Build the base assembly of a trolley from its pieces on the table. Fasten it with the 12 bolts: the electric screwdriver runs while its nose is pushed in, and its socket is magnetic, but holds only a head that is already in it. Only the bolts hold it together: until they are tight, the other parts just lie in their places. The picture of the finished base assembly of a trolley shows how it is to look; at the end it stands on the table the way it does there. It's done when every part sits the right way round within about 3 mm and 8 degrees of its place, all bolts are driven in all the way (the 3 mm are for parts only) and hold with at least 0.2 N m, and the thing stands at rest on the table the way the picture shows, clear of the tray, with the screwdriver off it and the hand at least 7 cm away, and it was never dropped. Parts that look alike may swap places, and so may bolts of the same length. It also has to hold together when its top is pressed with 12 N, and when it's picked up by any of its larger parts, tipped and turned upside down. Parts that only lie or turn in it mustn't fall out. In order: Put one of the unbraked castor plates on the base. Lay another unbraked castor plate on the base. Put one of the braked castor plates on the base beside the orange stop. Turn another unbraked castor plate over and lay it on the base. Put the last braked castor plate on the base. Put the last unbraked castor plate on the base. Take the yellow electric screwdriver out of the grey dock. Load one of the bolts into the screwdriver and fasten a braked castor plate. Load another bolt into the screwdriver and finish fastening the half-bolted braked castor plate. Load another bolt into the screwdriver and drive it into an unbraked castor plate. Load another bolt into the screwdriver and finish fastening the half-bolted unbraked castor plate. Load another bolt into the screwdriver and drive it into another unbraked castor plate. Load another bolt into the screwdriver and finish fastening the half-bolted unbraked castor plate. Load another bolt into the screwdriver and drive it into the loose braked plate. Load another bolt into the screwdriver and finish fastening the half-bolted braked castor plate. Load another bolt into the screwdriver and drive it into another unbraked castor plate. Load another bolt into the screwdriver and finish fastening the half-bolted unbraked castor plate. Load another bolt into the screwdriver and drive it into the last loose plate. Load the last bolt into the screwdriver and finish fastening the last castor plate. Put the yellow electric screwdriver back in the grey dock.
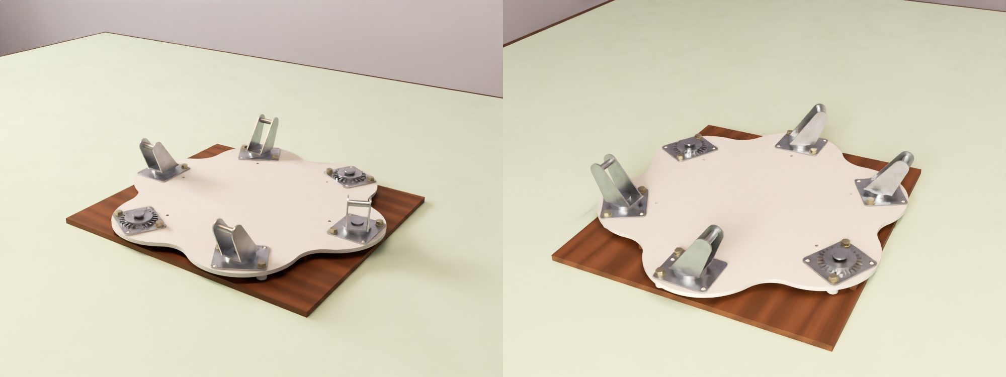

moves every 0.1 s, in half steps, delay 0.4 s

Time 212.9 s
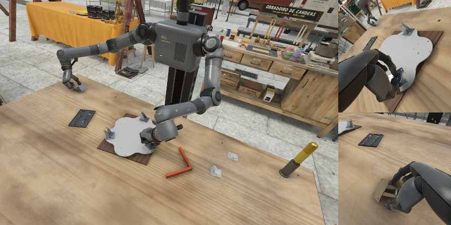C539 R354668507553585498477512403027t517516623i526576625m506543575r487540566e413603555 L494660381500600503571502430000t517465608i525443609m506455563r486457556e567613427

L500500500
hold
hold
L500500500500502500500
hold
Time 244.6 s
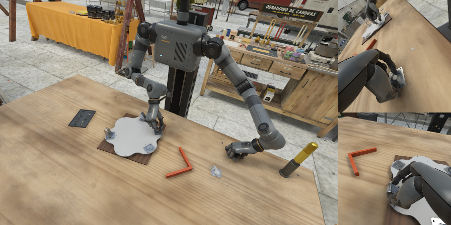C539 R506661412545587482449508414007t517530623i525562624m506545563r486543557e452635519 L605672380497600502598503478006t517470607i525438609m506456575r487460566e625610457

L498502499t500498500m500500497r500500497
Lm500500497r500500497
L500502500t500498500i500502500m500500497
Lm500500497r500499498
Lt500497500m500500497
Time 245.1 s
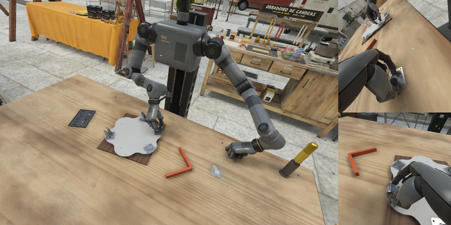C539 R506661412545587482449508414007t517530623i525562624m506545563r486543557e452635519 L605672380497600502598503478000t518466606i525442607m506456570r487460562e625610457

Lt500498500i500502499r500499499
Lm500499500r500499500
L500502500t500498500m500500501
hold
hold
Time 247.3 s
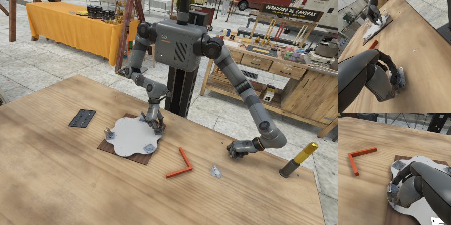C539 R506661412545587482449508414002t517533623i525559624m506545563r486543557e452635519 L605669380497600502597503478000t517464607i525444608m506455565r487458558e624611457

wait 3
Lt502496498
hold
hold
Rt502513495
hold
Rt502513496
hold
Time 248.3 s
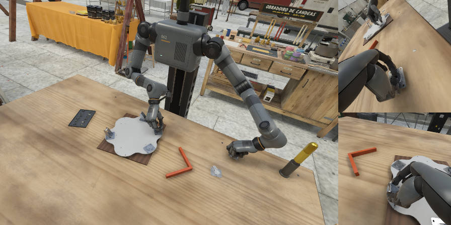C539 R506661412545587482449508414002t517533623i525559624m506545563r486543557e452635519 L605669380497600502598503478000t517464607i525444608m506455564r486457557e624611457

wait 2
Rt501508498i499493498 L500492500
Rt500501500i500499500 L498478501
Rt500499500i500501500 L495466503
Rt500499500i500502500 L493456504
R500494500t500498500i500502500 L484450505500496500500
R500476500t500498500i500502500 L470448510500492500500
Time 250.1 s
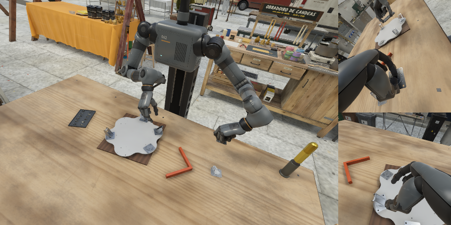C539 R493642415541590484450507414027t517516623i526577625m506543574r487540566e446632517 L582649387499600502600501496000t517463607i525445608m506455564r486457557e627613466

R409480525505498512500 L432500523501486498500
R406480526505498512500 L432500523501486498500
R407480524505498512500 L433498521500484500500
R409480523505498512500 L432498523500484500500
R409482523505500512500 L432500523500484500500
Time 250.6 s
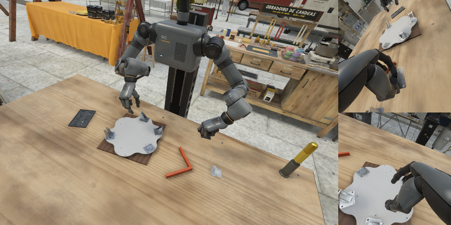C539 R467636422530595488450505414028t517516623i526577625m506544575r487540566e434627525 L563649393500600503599500511000t517463607i525445608m506455564r486457557e625617470

R407482524505500512500 L432500523500484500500
R407480524505498512500 L431498521501484498500
R407480524503498511500 L431498521502484499500
R409480525503500511500e474466532 L433500519502484501500
R411480525505500512500 L435500522500484500500e463524491
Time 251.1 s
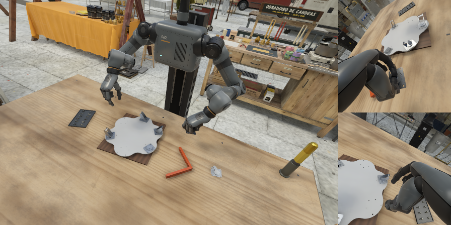C539 R438630429519598493451503413028t517516623i526577625m506544575r487540566e422619536 L542649400500600504596498528000t517463607i525445608m506455564r486457557e620621470

R409480525505498512500 L432498523500484500500
R411480525503498511500 L433498521500486500500
R416482522503500511500 L433500521501486498500
R430486518503500509500 L430502523502484499500
R445488515502500507500 L430502523502484501500
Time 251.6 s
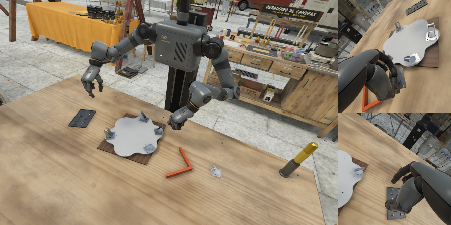C539 R415625436509599496452501412028t517516623i526577625m506544575r487540566e417612542 L525649405501600505591497541000t517463607i525445608m506455564r486457557e613626467

R464492510503500505500 L433500521500484500500
R479496506 L433500521500484500500
R491498501499500502500 L430500523502484501500
L433500521502484499500
L433498521501484498500
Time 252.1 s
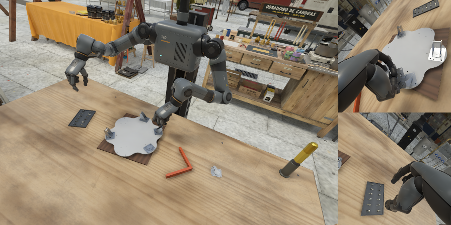C539 R395621441501600499453500412028t517516623i526577625m506544575r487540566e413606547 L504649412501600507583495555000t517463607i525445608m506455564r486457557e597632461

R500498500 L430498523500486500500
L431500521502486501500
L433500521502484501500
L433500521502484501500e445494489
L432504523502484501500e453484469
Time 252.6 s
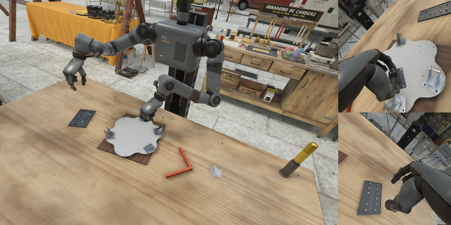C539 R394621441500600499453499412028t517516623i526577625m506544575r487540566e413606547 L487649417501600508574494566000t517463607i525445608m506455564r486457557e583635459

L433508521500484500500e458478458
L435514520500486500500e458474458
L437522521502486501500e460472461
L446532519502488501500e467474465
L458538514501490502500e477476466
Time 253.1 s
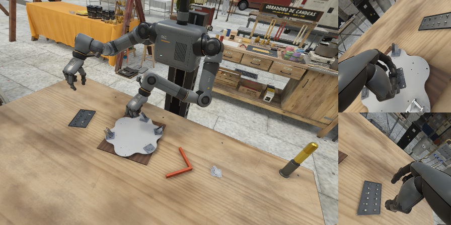C539 R394621441500600499453499412028t517516623i526577625m506544575r487540566e413605547 L468650423500599510564492577000t517463607i525445608m506455564r486457557e567634455

L472540510501492502500e487476469
L486538504e494484479
L493534502
L498528501
L500518500
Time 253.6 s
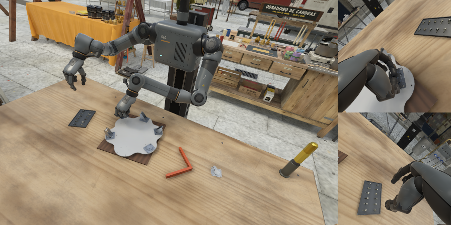C539 R394621441500600499453499412028t517516623i526577625m506544575r487540566e413605547 L453658428498599511554492584000t517463607i525445608m506455564r486457557e556627444

hold
hold
L502500501
hold
hold
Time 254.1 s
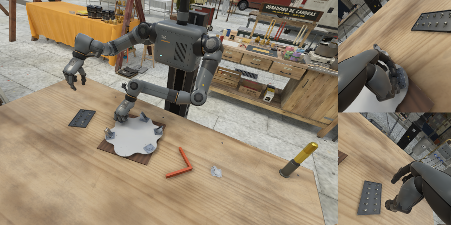C539 R394621441500600499453499412028t517516623i526577625m506544575r487540566e413605547 L451666428498599511553492584000t517463607i525445608m506455564r486457557e556625442

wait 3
L500500500502498501500
L500504500504498501500
L499506502504498501500
L500504500
L500504500
L500504500
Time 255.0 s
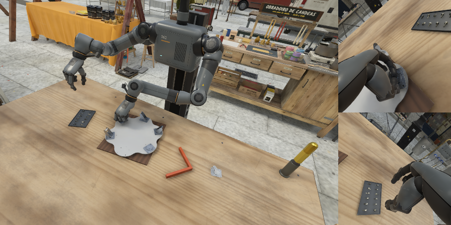C539 R394621441500600499453499412028t517516623i526577625m506544575r487540566e413605547 L451666428497599512553491585000t517463607i525445608m506455564r486457557e556625443

L500504500
hold
hold
hold
hold
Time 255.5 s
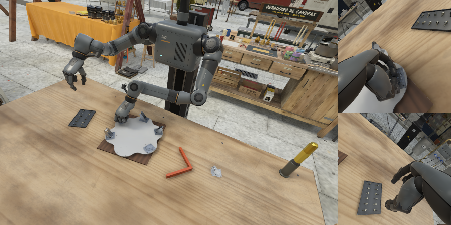C539 R394621441500600499453499412028t517516623i526577625m506544575r487540566e413605547 L451667428497599513552490585000t517463607i525445608m506455564r486457557e556626443

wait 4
Lt501498499i500502499m500500501r500500501
Lt500502500i500497500m500501505r500501505
Lt500506501i501493501m500501507r500502507
Lt500507501i501492501m500500506r500501506
Lt500506500i501493501m500500506r500501505
Lt500503500m500500505r500501504
Li500497501
Lr500500501
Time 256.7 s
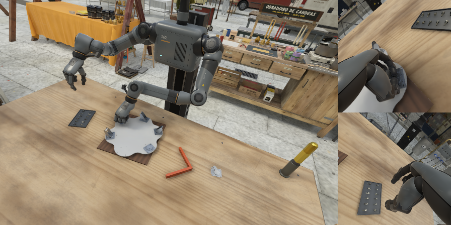C539 R394621441500600499453499412028t517516623i526577625m506544575r487540566e413605547 L451668429497599513552490585000t517465607i525442608m506456568r487459561e556626443

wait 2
L500494500
L500486500
L500482500i500501500
L500482500
L500488500
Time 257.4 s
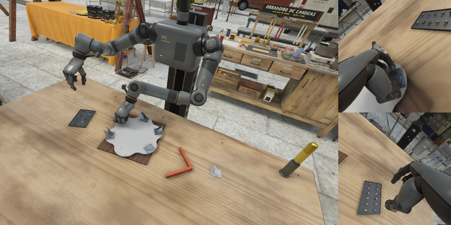C539 R394621441500600499453499412028t517516623i526577625m506544575r487540566e413605547 L451668429497599513552490585008t517471608i526436609m506456575r487460567e556626443

Li500501500
hold
hold
hold
hold
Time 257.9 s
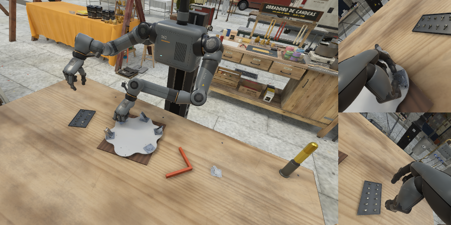C539 R394621441500600499453499412028t517516623i526577625m506544575r487540566e413605547 L451664429497599513552490585008t517471608i525436609m506456575r487460567e556625443

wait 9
L500492500
L500478500
L500466500
L502458501
L502458501e493490488
L500468500
L500482500
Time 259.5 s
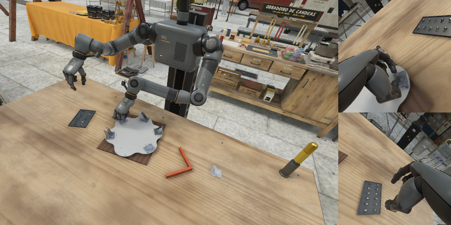C539 R394621441500600499453499412028t517516623i526577625m506544575r487540566e413605547 L451661429497599513552490585008t517471608i525437609m506456575r487460567e555625442

L499492502
hold
hold
hold
hold
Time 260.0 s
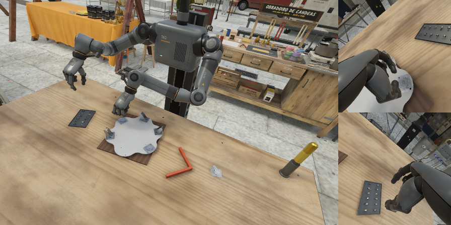C539 R394621441500600499453499412028t517516623i526577625m506544575r487540566e413605547 L452652429497599513552490585008t517471608i525437609m506456575r487460567e554623440

Lt500501502i500498503
Lt500509509i501488512
Lt499522515i502472516
Lt500532513i503467511
Lt500531505i502475502
Lt501520499i502486498
Lt501510497
Lt500504499
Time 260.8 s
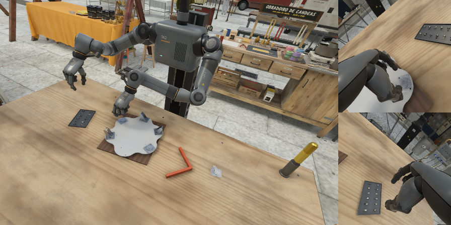C539 R394621441500600499453499412028t517516623i526577625m506544575r487540566e413605547 L451652429497599513552490585034t516486621i527415625m506456575r487460567e554623440

hold
hold
hold
hold
hold
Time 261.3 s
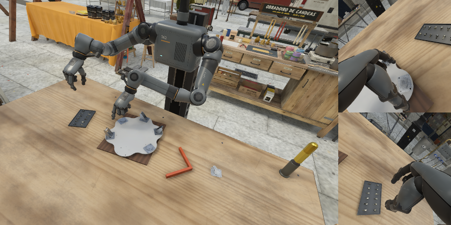C539 R394621441500600499453499412028t517516623i526577625m506544575r487540566e413605547 L451652429497599513552490585071t517513622i529395624m506456575r487460567e554623440

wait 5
L500498500t500498501i499506502
L500482500t500493502i499513502
L504466499t500489502i499515501
L527466485502494501500t500487501i499511500
L554478468501486502500i499509499
R502500501 L574488458501482502500i499510500
L585494453501480502500t500494499i499510500e574508497
L590500450499480502500t500490500i500505500
L590500450499480502500t500489500i500503500
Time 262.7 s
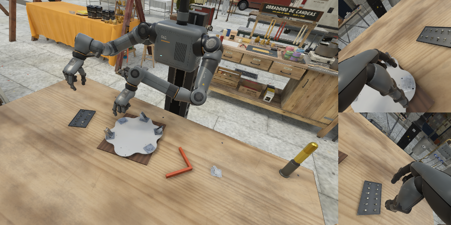C539 R393621441500600499453499412028t517516623i526577625m506544575r487540566e413605547 L454647427496599514551490586053t517503625i527411625m506456575r487460567e555623439

R500500500 L589500450499480502500t500501500i500503500
L589502450499480502500t500492500i499514498m500500498r500500498
L588502452501480502500t501478496i498525493m500500497r500500497
L588500452501478502500t502465492i497531489m500500497r500500497e569494515
L588500452499478504500t499504500i501487502m500500502r500500502
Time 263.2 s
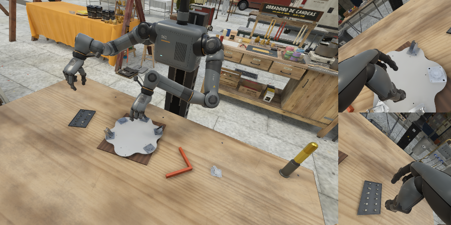C539 R394621441500600499453499412028t517516623i526577625m506544575r487540566e413605548 L477645415491599513534491594034t517489624i526422625m506456575r487460567e575626440

L588500452499480504500
L588500452499480502500
L588500452498480501500t500507501
L590502450498478501500e553484525
L589500450499478502500
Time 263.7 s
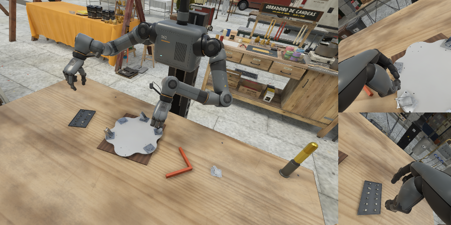C539 R394621441500600499453499412028t517516623i526577625m506544575r487540566e413605548 L501645401484598511515492599000t518465620i524447619m506456573r487460564e594625445

L590500450499480502500
L590502452499480504500
L590502452497478503500
L590500450498478501500e532486520
L588500452498480501500
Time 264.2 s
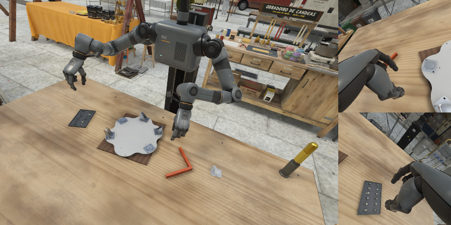C539 R394621441500600499453499412028t517516623i526577625m506544575r487540566e413605548 L526645387480598506496493600028t517484624i526423625m506456575r487460567e609622453

L586500451498480501500
L586502451498478501500
L586506451497478503500
L584514450497480503500e511492505
L579526453498480501500
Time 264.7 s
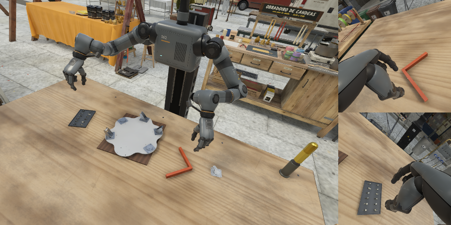C539 R394621441500600499453499412028t517516623i526577625m506544575r487540566e413606548 L550646373477597501477494597028t517484624i526423625m506456575r487460567e618618459

L555546463498484501500
L526564477498490499500
L504562487
L491550495
L490536499
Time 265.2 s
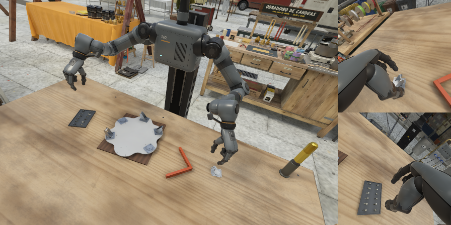C539 R394621441500600499453499412028t517516623i526577625m506544575r487540566e413606547 L574649359474597494458494591028t517484624i526423625m506456575r487460567e621617462

L494528500
L496516499
hold
hold
L499498502
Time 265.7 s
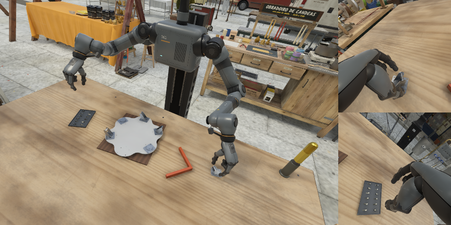C539 R394621441500600499453499412028t517516623i526577625m506544575r487540566e413605547 L576663356475597493454495589028t517484624i526423625m506456575r487460567e617621462

hold
hold
hold
hold
hold
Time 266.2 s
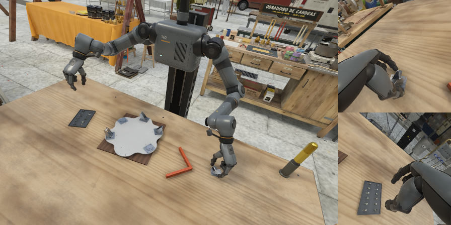C539 R394621441500600499453499412028t517516623i526577625m506544575r487540566e413605547 L576665356475597492454495589028t517484624i526423625m506456575r487460567e617621462

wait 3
Lt500493499i499505500
Lt500488499i499510500
L501500498t500488500i499511500
Lt500490500i499511500
Lt500499500i500503500
Lt501498499i500503499m500500499r500500499
Lt501493497i499507497m500500497r500500497
Lt501487496i499512495
Li499511496m500500497r500500497
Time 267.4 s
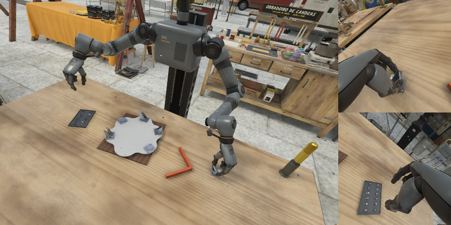C539 R394621441500600499453499412028t517516623i526577625m506544575r487540566e413605547 L576665355475597492454495589010t517472624i525435625m506456575r487460567e617621462

Lt502487497i499512496m500500497r500500497
L499496502m500500497r500500497
L500492500m500500497r500500497
L500488500m500500497r500500497
L500486500i499513496m500500497
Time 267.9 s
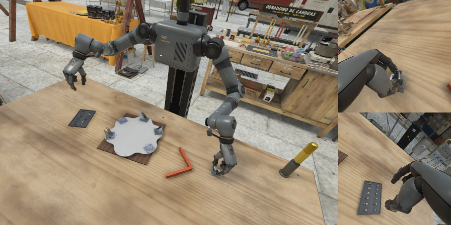C539 R394621441500600499453499412028t517516623i526577625m506544575r487540566e413605547 L576666355475597492454495589007t516470622i525438624m506456572r487460564e617621462

Lm500500497r500499497
L500496500m500500497
hold
Lm500499498r500499499
hold
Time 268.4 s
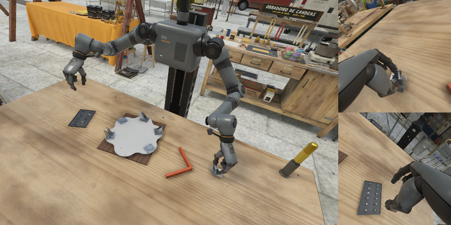C539 R394621441500600499453499412028t517516623i526577625m506544575r487540566e413605547 L576663355475597492454495589007t516470623i525437624m506456567r487460559e617621462

Lt504488497r500499499
hold
hold
hold
hold
L499492502e507492498
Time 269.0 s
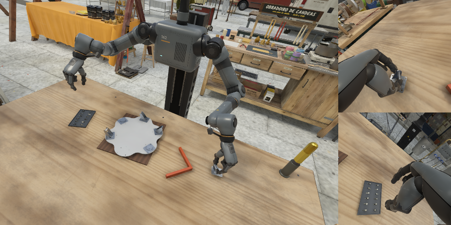C539 R394621441500600499453499412028t517516623i526577625m506544575r487540566e413605547 L576663355475597492454495589007t516470623i525438624m506455563r486458556e617621462

L496476501
L480462502500502500500
L453458509
L427464513
L411478517
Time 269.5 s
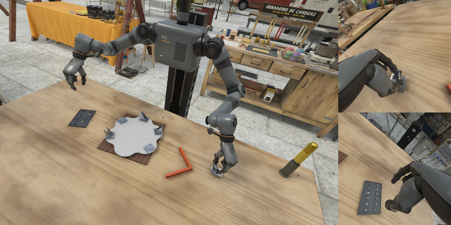C539 R394621441500600499453499412028t517516623i526577625m506544575r487540566e413605547 L576662355475597492454495589008t516470623i525438624m506455563r486457556e618620462

L405486517501502498500
L401494516e457512468
L401498516500502500500
L400498518
L398498519500502500500
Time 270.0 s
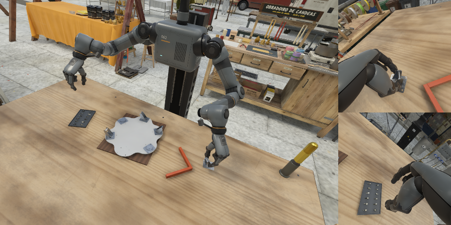C539 R394621441500600499453499412028t517516623i526577625m506544575r487540566e413605548 L561653358475597492455495589008t516470623i525438624m506455563r486457556e613621457

L400498518
L400498520502504501500e438506471
L402500520
L400500518500502500500
L399500517
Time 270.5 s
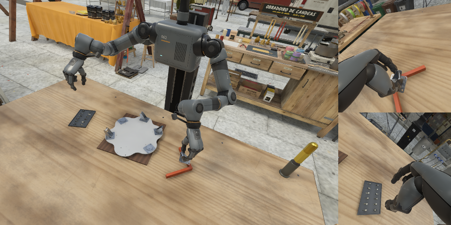C539 R394621441500600499453499412028t517516623i526577625m506544575r487540566e413605548 L533653363476597493456496590008t516470623i525438624m506455563r486457556e598625449

L399498517500502500500e427494478
L400498518
L402498518500502500500
L400498518
L400500518500502500500
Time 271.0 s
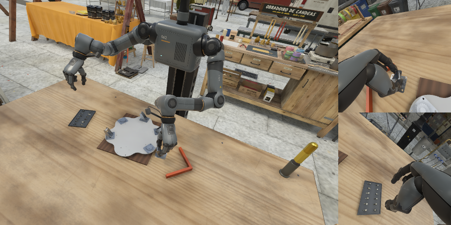C539 R394621441500600499453499412028t517516623i526577625m506544575r487540566e413605547 L505653368476597494458495591008t516470623i525438624m506455563r486457556e579627442

L403504516e427468484
L414510516498502499500e442460476
L434520511e458464479
L458526506i499512496
L482526503e487492496
